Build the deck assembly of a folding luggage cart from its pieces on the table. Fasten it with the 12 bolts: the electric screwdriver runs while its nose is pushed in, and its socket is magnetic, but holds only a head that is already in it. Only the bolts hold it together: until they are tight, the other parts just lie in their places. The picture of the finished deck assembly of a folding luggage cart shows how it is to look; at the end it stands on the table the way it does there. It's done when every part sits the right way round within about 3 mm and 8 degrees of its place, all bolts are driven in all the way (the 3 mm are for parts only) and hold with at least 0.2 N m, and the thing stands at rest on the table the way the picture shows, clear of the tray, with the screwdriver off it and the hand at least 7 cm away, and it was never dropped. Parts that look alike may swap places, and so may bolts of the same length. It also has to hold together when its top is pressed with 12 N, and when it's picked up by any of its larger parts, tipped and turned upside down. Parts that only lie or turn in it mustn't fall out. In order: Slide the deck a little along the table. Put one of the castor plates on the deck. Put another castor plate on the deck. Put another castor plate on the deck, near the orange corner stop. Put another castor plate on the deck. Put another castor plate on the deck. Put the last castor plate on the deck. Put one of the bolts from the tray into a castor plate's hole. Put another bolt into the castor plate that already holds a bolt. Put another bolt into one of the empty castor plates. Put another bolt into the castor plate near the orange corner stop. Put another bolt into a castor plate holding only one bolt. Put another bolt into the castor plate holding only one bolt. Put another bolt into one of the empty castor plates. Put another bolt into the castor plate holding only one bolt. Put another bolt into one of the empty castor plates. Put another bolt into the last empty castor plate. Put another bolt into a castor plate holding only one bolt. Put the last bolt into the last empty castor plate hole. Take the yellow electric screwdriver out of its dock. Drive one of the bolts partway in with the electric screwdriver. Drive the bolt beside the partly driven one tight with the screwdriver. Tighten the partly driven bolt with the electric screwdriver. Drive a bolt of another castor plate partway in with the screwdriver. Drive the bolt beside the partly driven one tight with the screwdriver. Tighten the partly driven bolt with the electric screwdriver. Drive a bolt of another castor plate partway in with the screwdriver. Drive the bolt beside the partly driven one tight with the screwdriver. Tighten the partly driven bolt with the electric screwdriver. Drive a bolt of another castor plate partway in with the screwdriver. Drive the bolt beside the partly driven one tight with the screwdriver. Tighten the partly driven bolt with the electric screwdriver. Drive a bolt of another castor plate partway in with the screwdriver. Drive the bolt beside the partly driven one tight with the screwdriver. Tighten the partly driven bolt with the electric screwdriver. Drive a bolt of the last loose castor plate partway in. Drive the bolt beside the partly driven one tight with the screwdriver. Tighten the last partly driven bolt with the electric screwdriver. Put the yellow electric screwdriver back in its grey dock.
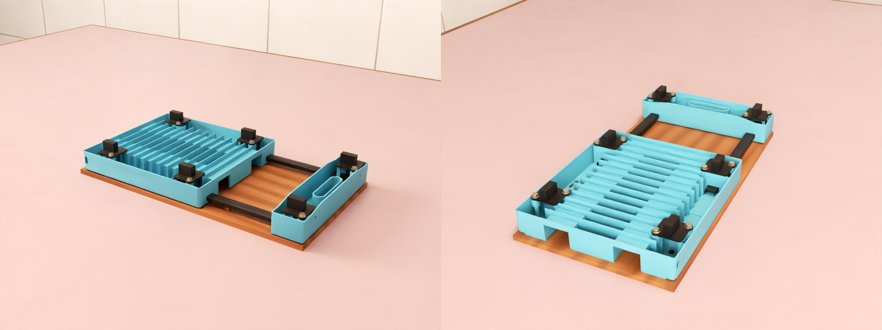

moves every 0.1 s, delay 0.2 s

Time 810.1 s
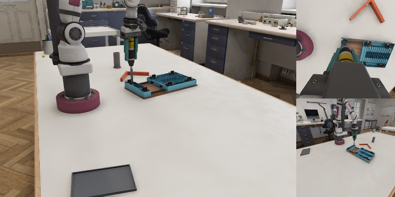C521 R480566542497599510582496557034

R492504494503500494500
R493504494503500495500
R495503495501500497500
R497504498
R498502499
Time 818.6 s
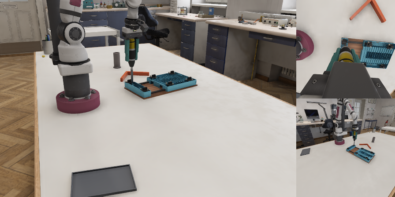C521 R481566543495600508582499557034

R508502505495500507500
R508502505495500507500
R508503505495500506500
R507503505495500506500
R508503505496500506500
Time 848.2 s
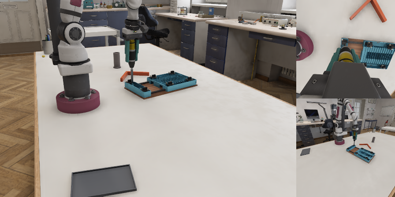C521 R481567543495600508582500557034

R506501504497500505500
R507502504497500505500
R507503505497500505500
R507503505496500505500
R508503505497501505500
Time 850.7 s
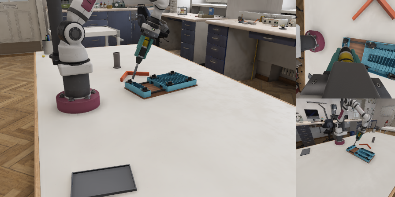C521 R490564547465593488576536553034

R502496463508500489500
R504496460507500489500
R504496462506499489500
R504497465505499490500
R502498473503500493500
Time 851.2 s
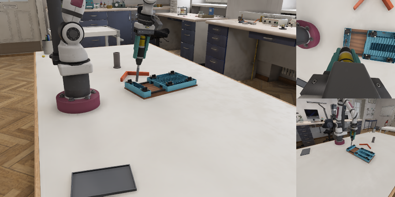C521 R490561530485599503582511556034

R501498483502500495500
R500499491
hold
hold
hold
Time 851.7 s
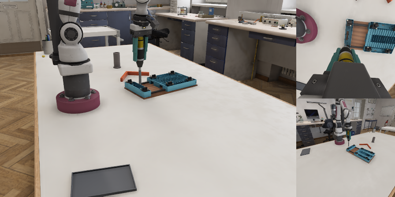C521 R491561520495600508582499557034

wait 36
R501501498
R501502496
R501503495
R501504496
R501504497
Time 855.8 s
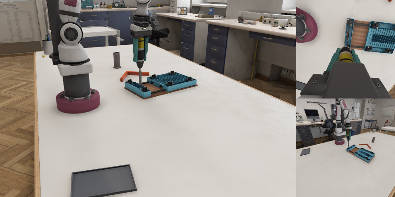C521 R491561519495600508582500557034

R500505498
R500505499
R500504500
R500503501
R501502501
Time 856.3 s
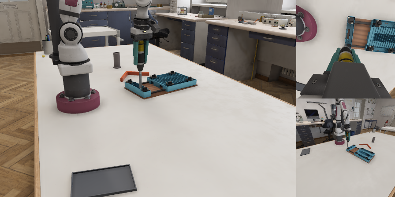C521 R492564517495600508582500557034

R502502501501500500500
R503502501
R503502502
R503502502500500500500
R503502502499500501500
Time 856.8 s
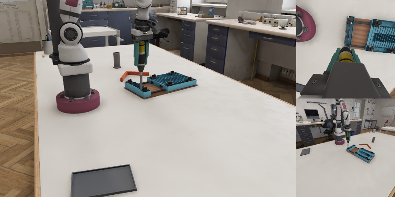C521 R492565518495600508582499557034

R505502503498500502500
R507502504496500505500
R509502506495500507500
R510504506495500508500
R509504506495500507500
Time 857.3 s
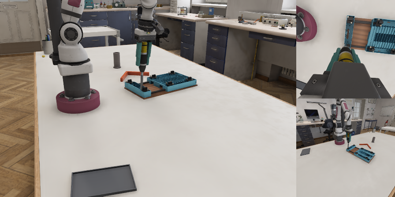C521 R494566519488599504582508557033

R505504504497500504500
R502504502
R501501501
R501499500
R501499501
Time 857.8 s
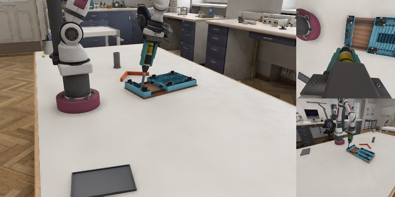C521 R497567521477597496580521556034

hold
hold
hold
hold
hold
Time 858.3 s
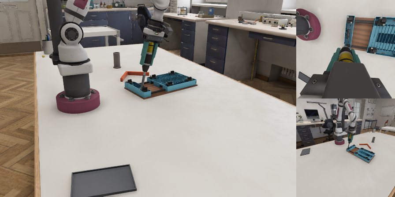C521 R498566521477597496580521556034

R499500500502500498500
R497500499502500497500
R495500497503500495500
R494500496504500494500
R493500495505500494500
R493500495505500493500
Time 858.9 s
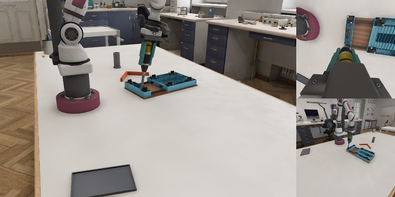C521 R496566520482598499581515556034

R492500495505500493500
R492500495505500494500
R495500497503500496500
hold
R500502500
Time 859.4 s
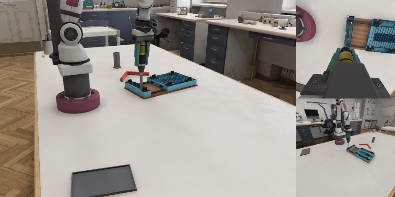C521 R492565518495600508582500557034

R500503500
R500504500
R499504501500500500500
R499504500
hold
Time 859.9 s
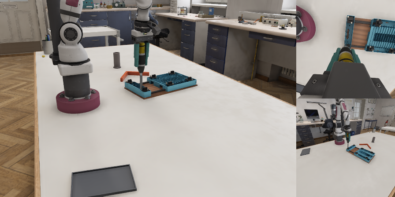C521 R492566518495600508582499557034

hold
hold
hold
hold
hold
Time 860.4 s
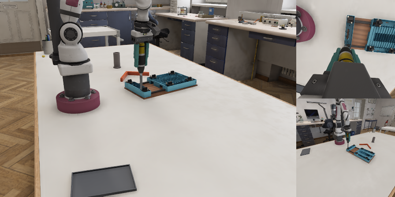C521 R492566518496600508582499557034

hold
hold
hold
R500500501
R500498501
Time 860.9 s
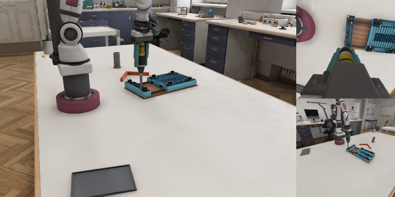C521 R492566518496600508582499557033

R500499500
R500500500
hold
hold
hold
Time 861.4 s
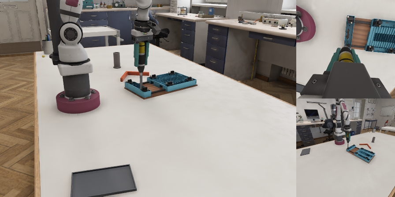C521 R492566518495600508582499557034

hold
hold
hold
hold
hold
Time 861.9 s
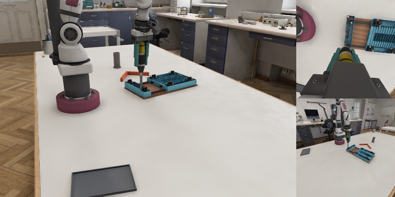C521 R492566518495600508582499557034

hold
hold
hold
hold
hold
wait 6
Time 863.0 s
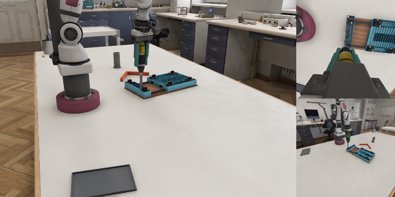C521 R492566518495600508582499557034

hold
hold
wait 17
R502501503498500502500
R505501506495500505500
R507502508493500506500
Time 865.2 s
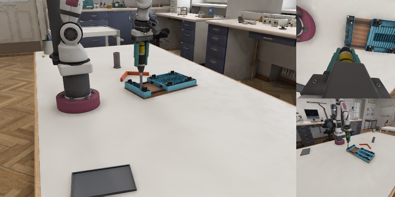C521 R492566518495600508582500557034

R507502508494500506500
R507502507494500505500
R506502507495500505500
R506503507495500504500
R506503507495500504500
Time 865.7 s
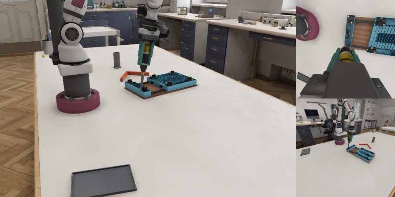C521 R495566521483598494581517555034

R506503507496500504500
R506503507497500503500
R505503507497500503500
R505503506497500502500
R505503506498500502500
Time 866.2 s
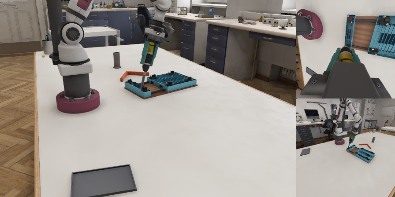C521 R498567524473595483579532553034

R506503506497500503500
R506504506497500503500
R505504506498500502500
R504503505498500502500
R504503504499500501500
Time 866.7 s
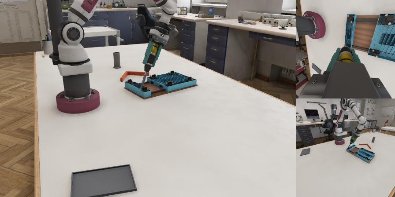C521 R500568527465590474576543549034

R503501502500500500500
R501499501
R500497499501500499500
R499495498501500499500
R497490497503500498500
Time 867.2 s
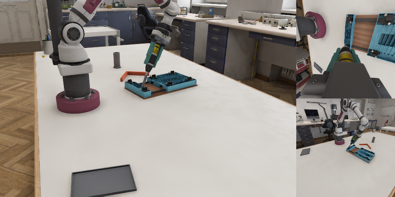C521 R501569528464589472575546548034

R495486495505500496500
R495485492508500493500
R495487489511500491500
R496490488513500490500
R498493487514500489500
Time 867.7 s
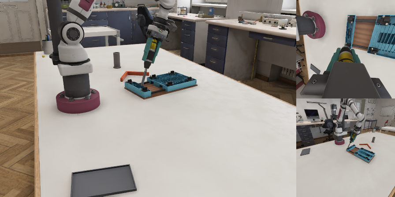C521 R499563525471594481578534552033

R499495487513500488500
R499496487512500490500
R499497490509499492500
R500498493505500495500
R499498496502500497500
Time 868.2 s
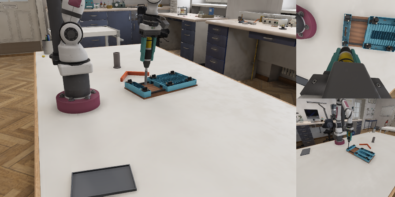C521 R498561519491599505582504556033

hold
R500499500
hold
hold
hold
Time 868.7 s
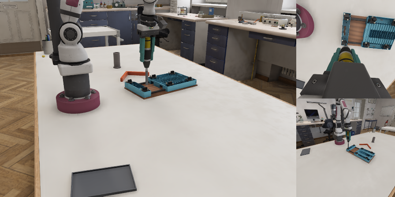C521 R498560517496600508582499557034

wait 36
R500500500
R502501498
R503503497501500501500
R504504497
R504504497500500500500
R503504498
R501504500
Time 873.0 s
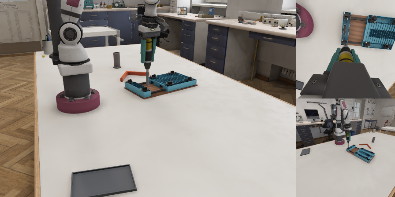C521 R499562516494599509582500557034

R500505501
R499504501
R499503500
R499501499
R498502498
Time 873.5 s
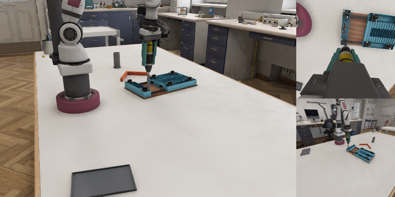C521 R500565516495600509582499557034

R497502498
R496502498
R496502497500500500500
R496503497501500499500
R494503497502500498500
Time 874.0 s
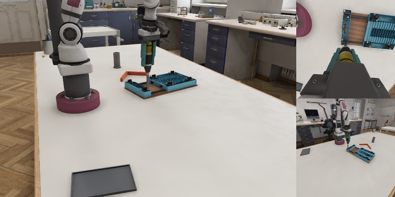C521 R499565515496600509582498557034

R492503495504500495500
R490504494505500493500
R490504494506500493500
R492504495505499494500
R495504497502499498500
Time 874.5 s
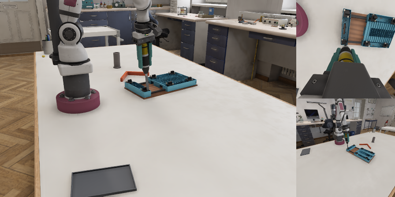C521 R497566513507599516582486556034

hold
R498501499
R498499499
hold
hold
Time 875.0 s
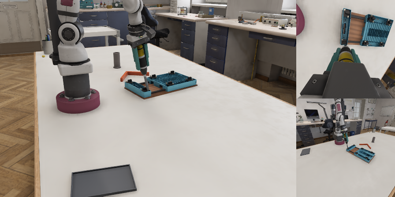C521 R495566512514597521580477555034

hold
hold
hold
hold
hold
